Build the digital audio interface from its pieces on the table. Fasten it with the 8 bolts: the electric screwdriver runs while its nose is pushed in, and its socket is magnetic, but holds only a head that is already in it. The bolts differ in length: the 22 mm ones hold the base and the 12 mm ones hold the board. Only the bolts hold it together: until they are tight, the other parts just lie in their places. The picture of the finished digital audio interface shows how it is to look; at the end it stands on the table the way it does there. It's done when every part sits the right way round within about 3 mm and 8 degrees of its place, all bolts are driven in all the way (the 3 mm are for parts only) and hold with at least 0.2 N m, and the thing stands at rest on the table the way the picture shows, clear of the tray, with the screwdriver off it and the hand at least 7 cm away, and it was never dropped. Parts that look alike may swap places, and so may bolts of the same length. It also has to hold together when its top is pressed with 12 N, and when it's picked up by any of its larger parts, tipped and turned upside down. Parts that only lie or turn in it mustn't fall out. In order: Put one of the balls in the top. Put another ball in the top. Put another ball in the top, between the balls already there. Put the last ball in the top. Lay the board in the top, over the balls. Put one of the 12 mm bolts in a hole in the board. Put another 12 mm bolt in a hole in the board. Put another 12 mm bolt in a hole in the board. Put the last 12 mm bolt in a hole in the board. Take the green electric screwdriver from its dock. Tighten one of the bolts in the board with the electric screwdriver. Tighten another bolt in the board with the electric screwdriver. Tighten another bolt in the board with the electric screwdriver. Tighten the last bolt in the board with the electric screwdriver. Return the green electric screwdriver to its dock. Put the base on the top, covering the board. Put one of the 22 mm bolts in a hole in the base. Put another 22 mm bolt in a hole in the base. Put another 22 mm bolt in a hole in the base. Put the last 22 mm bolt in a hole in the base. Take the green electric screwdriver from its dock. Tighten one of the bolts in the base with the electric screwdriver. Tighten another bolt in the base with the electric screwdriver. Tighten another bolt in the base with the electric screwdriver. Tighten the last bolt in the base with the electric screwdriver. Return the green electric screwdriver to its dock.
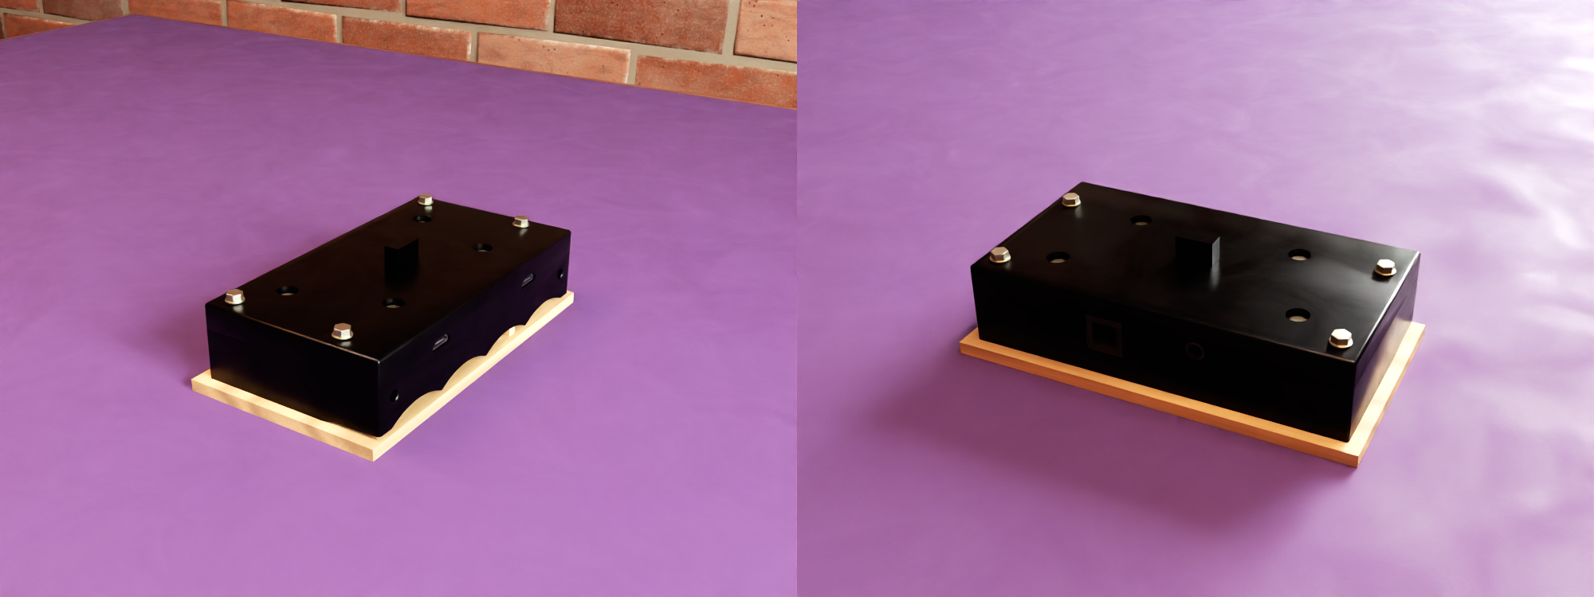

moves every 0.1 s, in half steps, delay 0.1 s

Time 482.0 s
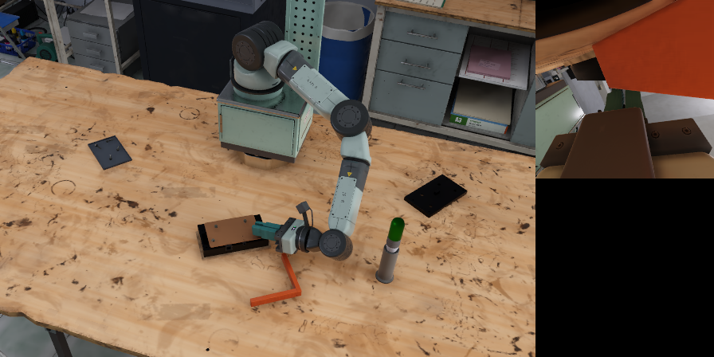C541 R497774515411520542455487412008e559714555

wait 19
R500500500501500498500
R501500498505500496500
hold
R500502500
hold
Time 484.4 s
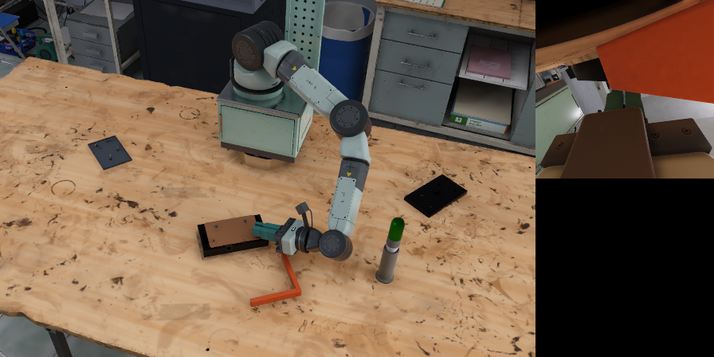C541 R497775515412521542455489411008e559713555

hold
hold
hold
hold
hold
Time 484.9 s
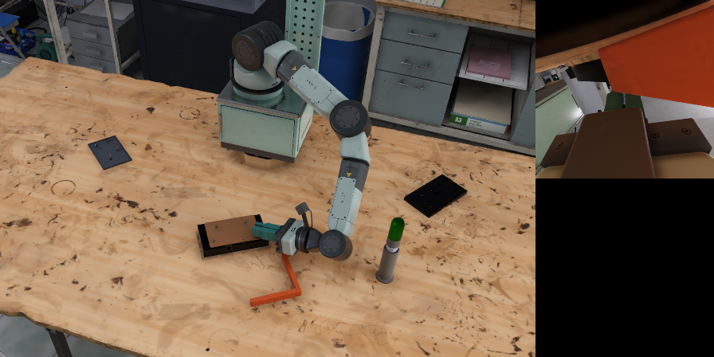C541 R497775515412521542455489411008e559713555

hold
hold
hold
hold
hold
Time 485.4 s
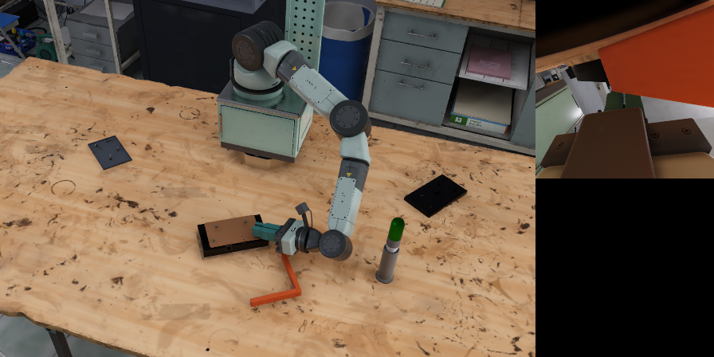C541 R497775515412521542455489411008e559713555

hold
hold
hold
hold
hold
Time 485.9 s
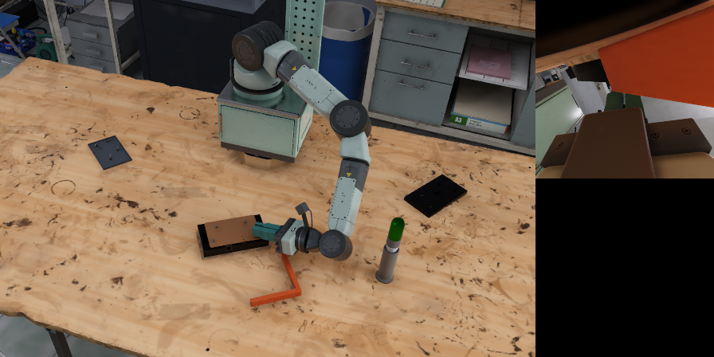C541 R497775515412521542455489411008e559713555

hold
hold
hold
hold
hold
R498502499
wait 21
R500500500
R500498500
R500496500
R502496501504500502500
R502500501505500503500
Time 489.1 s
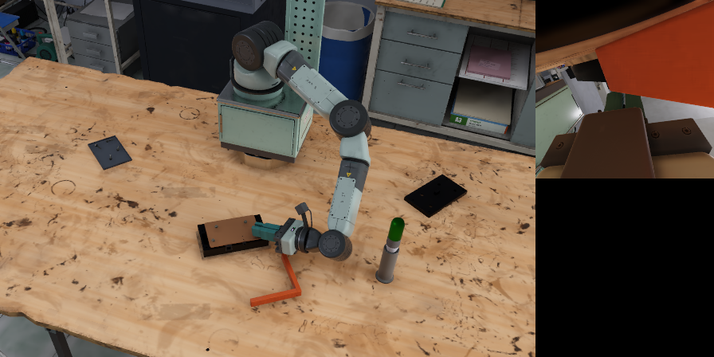C541 R497775515412521542455489411008e559713555

R500504500
R498504499
R500504500
hold
hold
